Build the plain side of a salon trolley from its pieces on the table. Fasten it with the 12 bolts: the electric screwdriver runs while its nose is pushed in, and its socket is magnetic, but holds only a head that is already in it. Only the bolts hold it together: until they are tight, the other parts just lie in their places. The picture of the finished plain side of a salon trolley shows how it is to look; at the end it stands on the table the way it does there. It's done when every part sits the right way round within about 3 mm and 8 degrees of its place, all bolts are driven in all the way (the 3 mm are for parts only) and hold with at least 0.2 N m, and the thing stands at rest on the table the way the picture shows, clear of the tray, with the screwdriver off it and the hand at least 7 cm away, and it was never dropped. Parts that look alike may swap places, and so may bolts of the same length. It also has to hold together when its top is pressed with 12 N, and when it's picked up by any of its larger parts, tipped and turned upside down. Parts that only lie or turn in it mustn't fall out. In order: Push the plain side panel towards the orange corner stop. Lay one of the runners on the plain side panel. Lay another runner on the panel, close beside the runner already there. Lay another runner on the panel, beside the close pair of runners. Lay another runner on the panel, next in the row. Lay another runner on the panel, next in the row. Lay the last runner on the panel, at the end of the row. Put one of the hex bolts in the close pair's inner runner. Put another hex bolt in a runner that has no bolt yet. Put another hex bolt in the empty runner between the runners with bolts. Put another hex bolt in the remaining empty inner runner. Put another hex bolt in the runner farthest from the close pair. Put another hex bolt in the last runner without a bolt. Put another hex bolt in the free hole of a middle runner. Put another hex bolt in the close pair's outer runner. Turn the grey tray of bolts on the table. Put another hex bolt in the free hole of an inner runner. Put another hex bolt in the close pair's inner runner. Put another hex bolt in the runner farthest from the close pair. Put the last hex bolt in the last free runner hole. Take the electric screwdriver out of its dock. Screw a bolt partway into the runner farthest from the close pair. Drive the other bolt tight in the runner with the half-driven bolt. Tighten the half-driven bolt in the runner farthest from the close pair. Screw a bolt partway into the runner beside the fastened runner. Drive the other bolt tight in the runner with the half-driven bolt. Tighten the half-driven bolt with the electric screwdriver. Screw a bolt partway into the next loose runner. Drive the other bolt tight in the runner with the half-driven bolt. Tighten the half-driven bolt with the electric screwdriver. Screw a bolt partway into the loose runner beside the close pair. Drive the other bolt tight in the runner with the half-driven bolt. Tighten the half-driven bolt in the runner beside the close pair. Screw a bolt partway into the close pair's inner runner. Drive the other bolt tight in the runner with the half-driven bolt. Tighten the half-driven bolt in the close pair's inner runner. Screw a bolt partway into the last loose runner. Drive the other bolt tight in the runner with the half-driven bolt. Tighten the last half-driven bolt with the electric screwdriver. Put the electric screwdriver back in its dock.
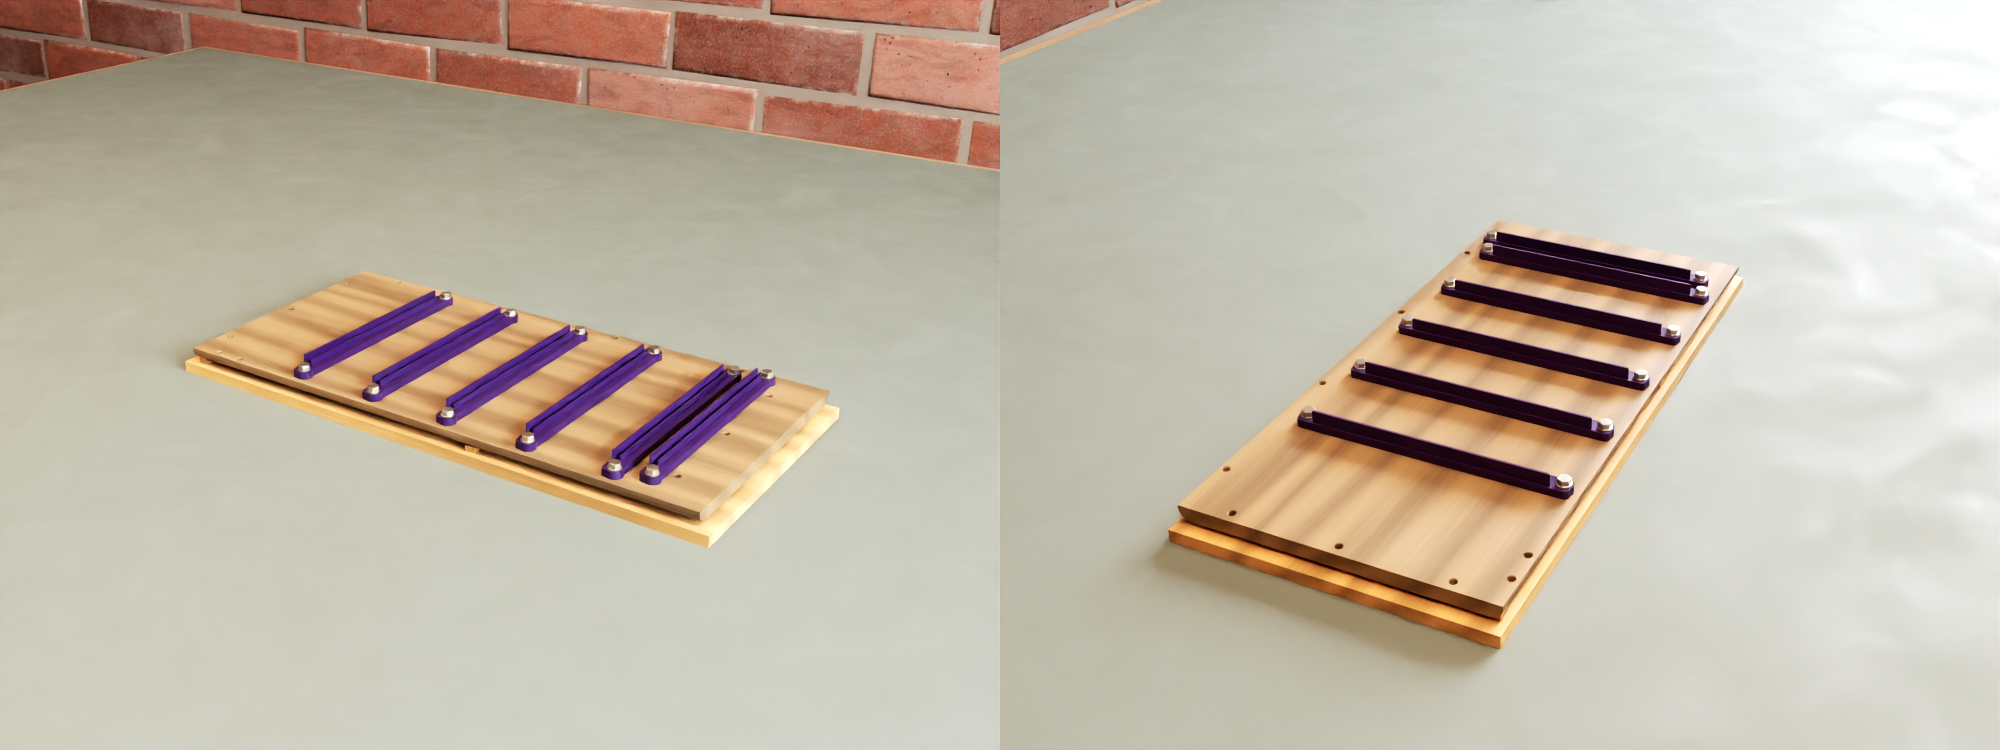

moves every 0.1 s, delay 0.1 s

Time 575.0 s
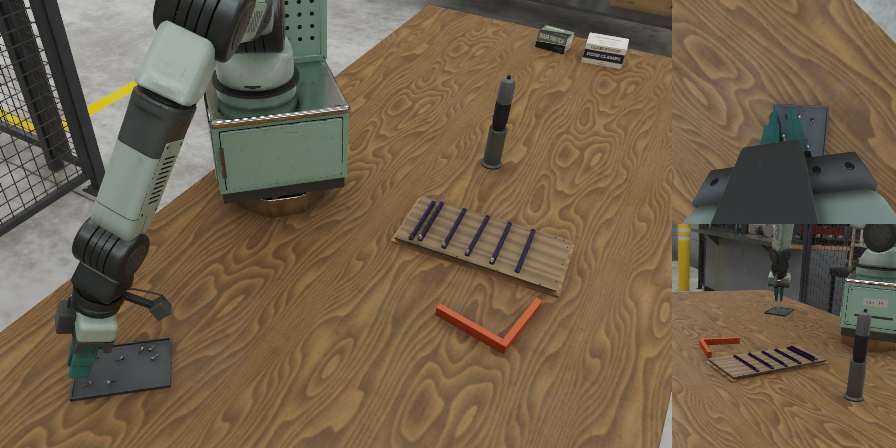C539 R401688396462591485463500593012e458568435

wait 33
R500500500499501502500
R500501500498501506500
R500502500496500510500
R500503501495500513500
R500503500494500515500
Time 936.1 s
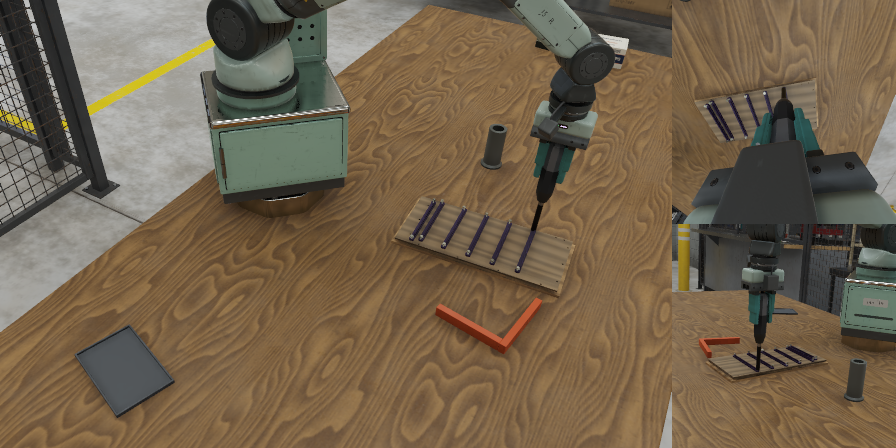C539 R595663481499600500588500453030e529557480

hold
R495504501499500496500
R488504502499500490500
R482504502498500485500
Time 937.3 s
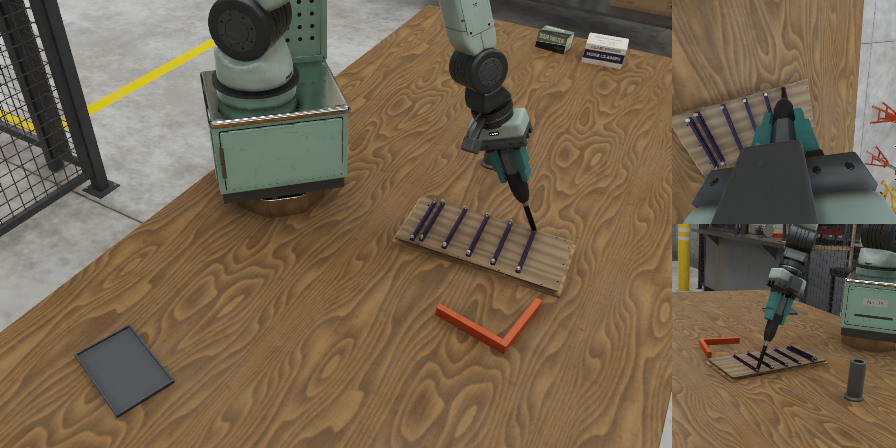C539 R581665483543590494579459455030e522539499

R499497500
R502494500500501504500
R507489499501500507500
R508488496501500508500
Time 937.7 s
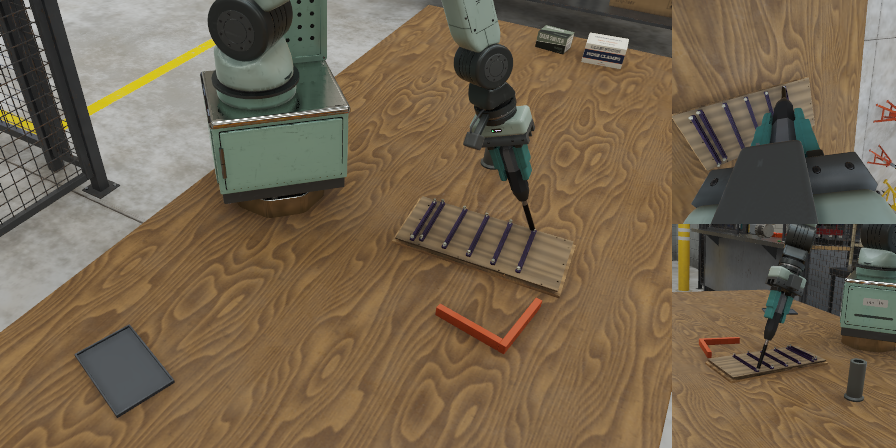C539 R582663483538592494581463455030e520538496

R506490490501500508500
R500491479502500510500
R493491463502500512500
R488492452502500514500
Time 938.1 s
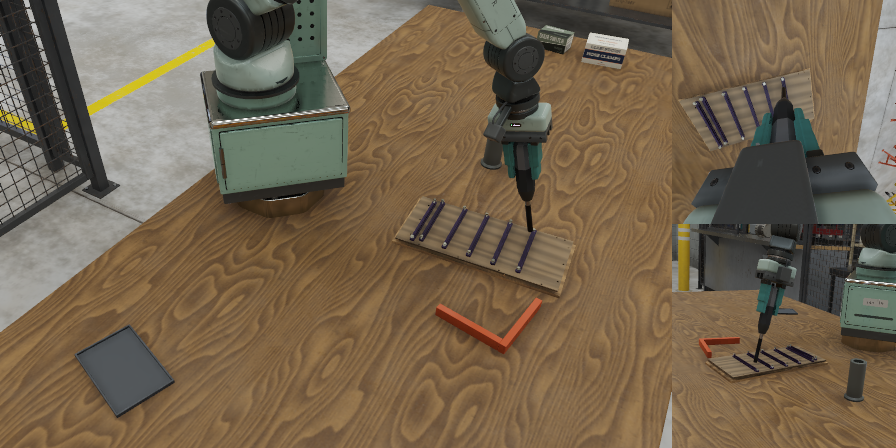C539 R583659476524597496586476454030e515541480

R487493449502500515500
R491495459502500513500
R499498476501500510500
R502499489500500507500
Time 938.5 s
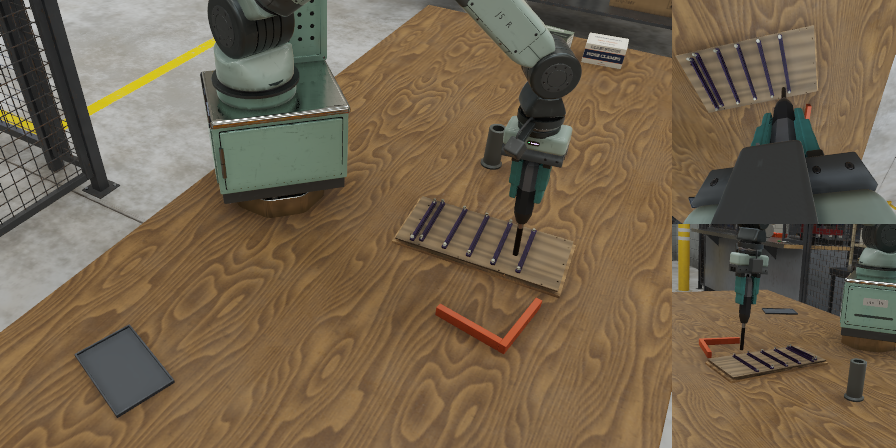C539 R578657458504600499588496453030e510548466

R502499496
hold
hold
hold
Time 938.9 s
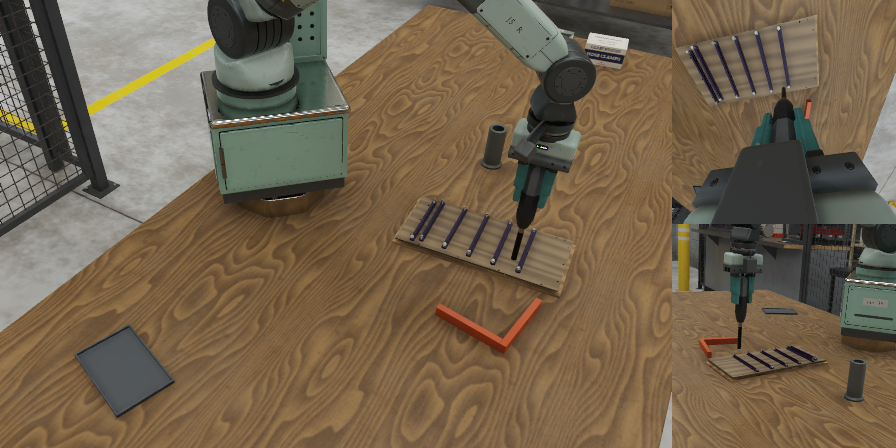C539 R579657456500600499588500453030e513551465

Re504496509
hold
hold
hold
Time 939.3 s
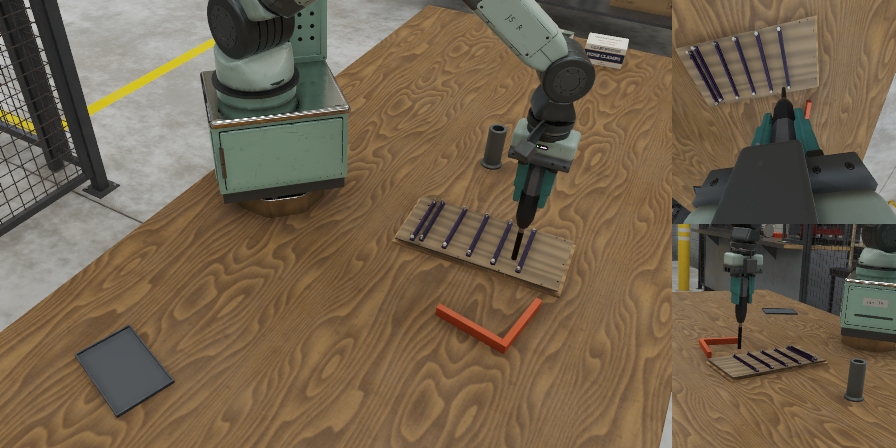C539 R579657456500600499588500453030e514550467

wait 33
R502501498
R505503496
R506505495
R505505496
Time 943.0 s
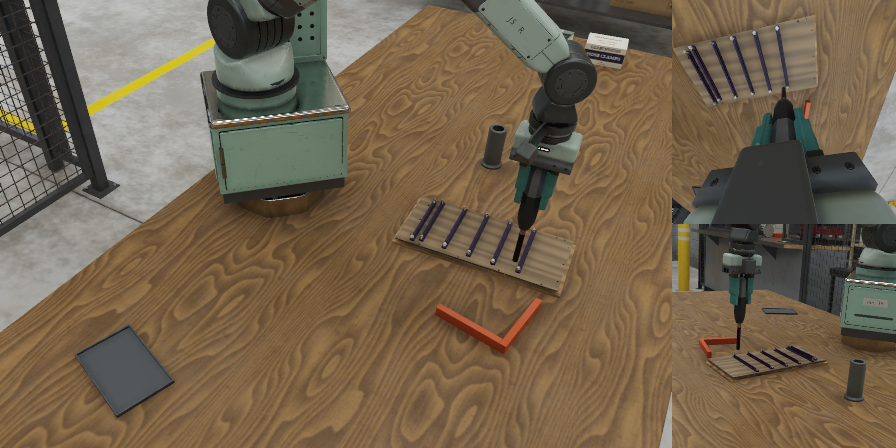C539 R580657455500600499588500453030e515551467

R503505497
R502505499
R500506500
R500506500
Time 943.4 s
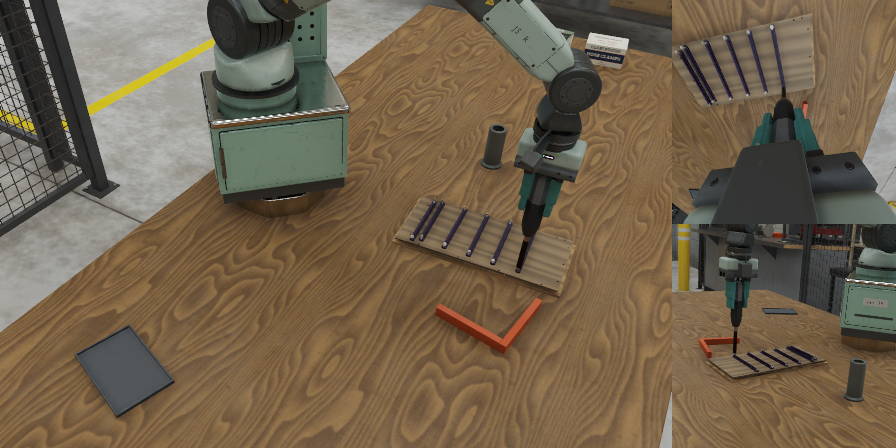C539 R581660454500600499588500453030e516554466

R499506500
R499505500
hold
hold
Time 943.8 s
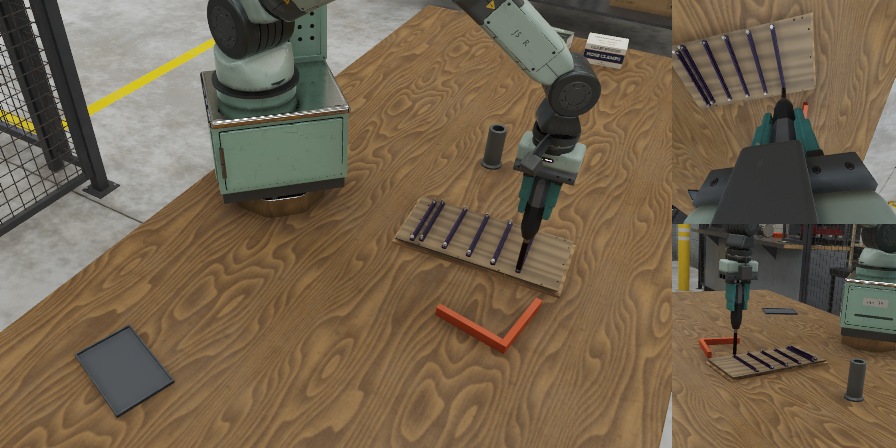C539 R581661454499600499589500453030e517555466

R500504500
R500505500
hold
hold
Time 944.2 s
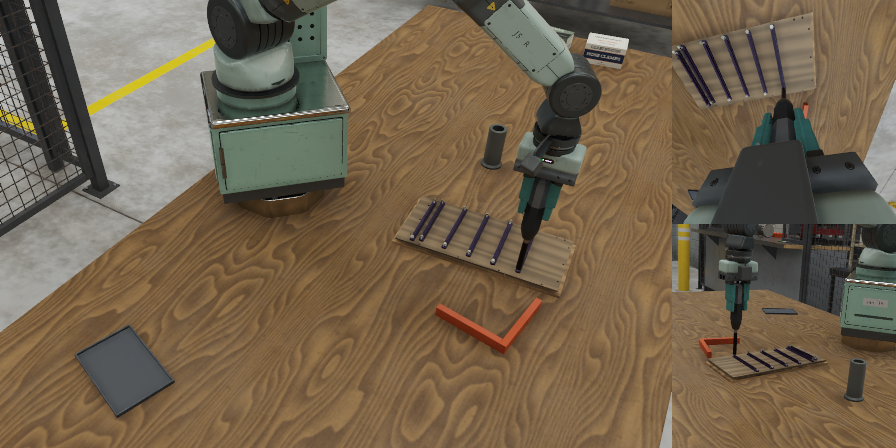C539 R581662454499600499588500453030e517555466

R499504500
hold
R499505500
hold
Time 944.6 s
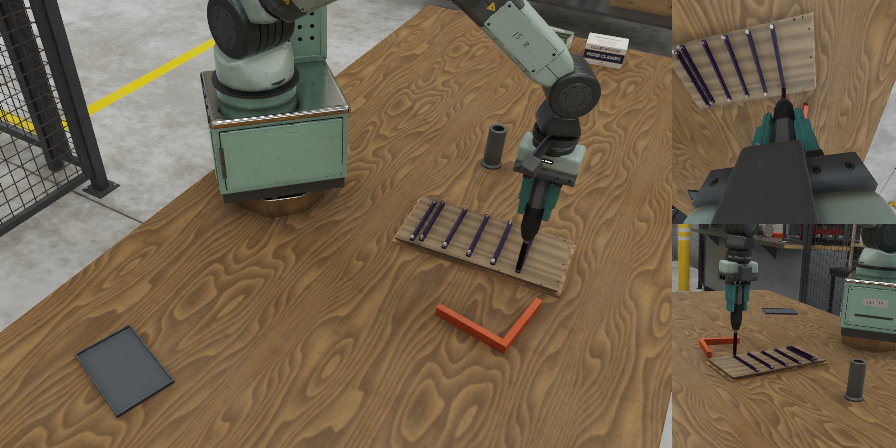C539 R581662454499600499589500453030e517555466

hold
hold
hold
R500505500
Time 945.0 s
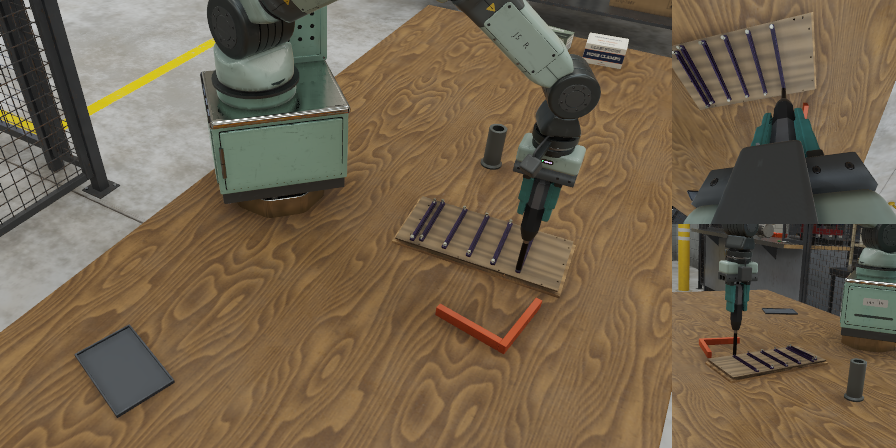C539 R581662454499600499589500453030e517555466

hold
hold
hold
hold
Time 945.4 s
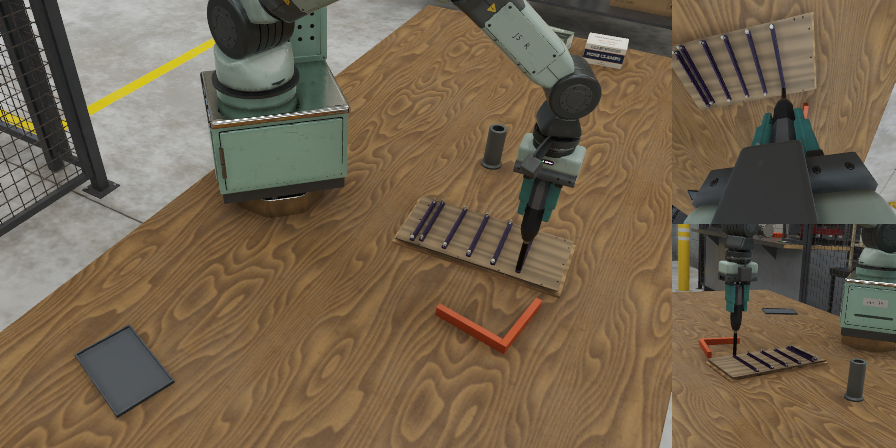C539 R581662454499600499588501453030e517555466

R499505500
hold
hold
hold
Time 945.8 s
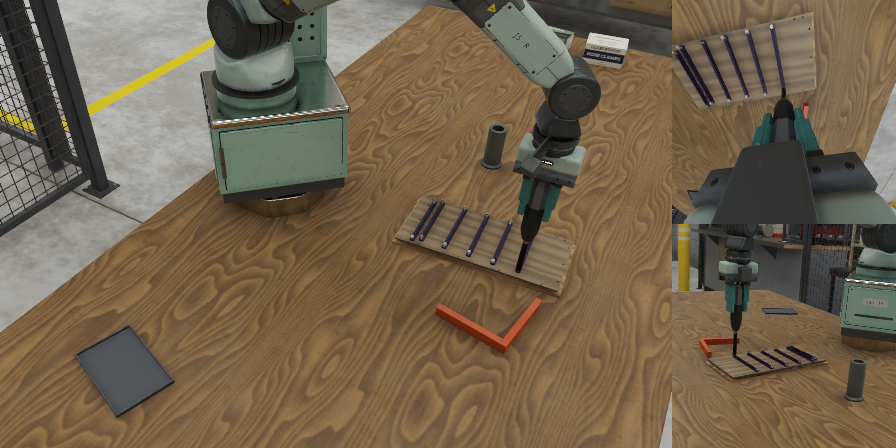C539 R581662454499600499589500453030e517555466

hold
hold
hold
R499505500
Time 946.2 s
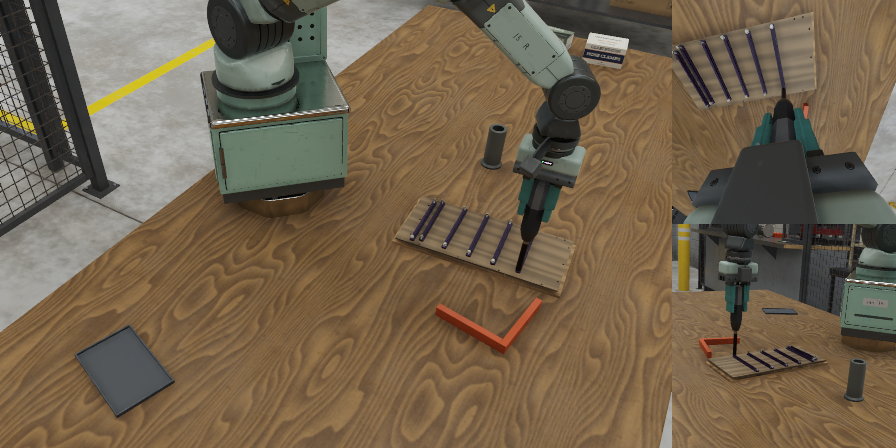C539 R581662454499600499589500453030e517555466

hold
hold
R500505500
hold
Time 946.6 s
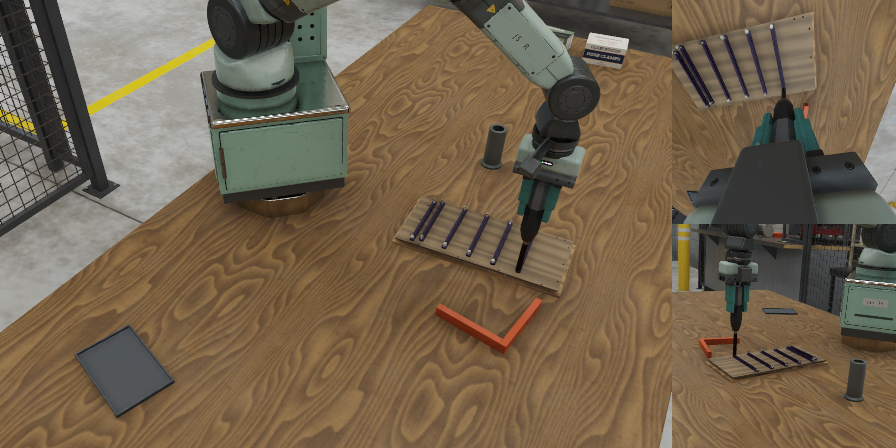C539 R581662454499600499589500453030e517555466

hold
hold
R499505500
hold
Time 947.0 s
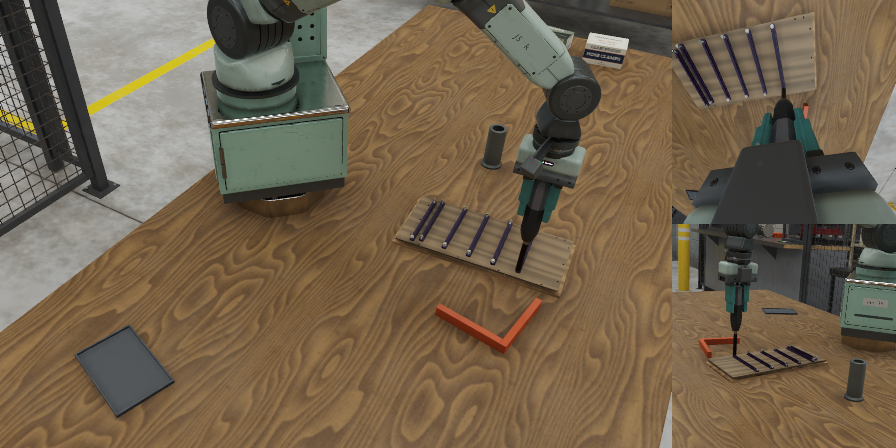C539 R581663454499600499589501454030e517555466

hold
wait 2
Re503500503
hold
hold
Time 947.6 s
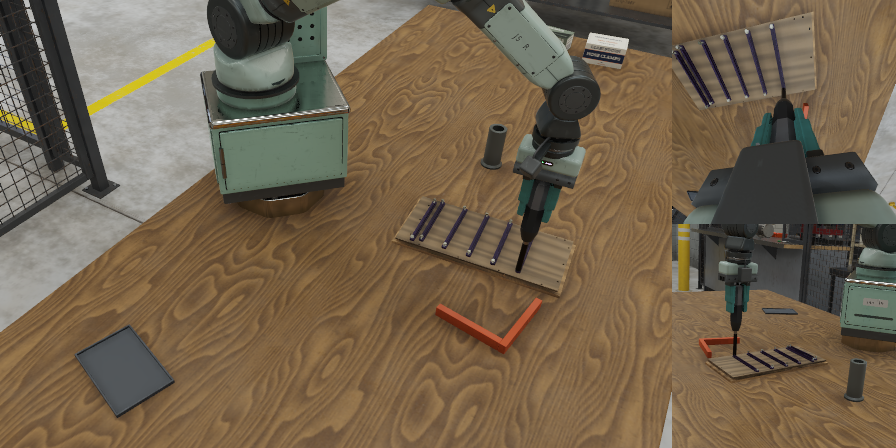C539 R581663454499600499589500453030e518555466

hold
R496505502498500497500
R490504505496500492500
R485504508493500487500
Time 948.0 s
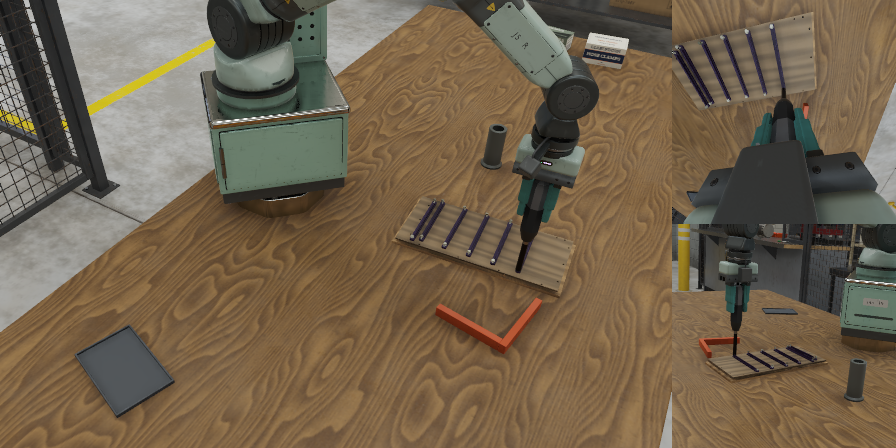C539 R580663455502600497589497454030e515551468

R481505510492500485500
R480506510491500484500
R479508511492500484500
R483507509494500487500
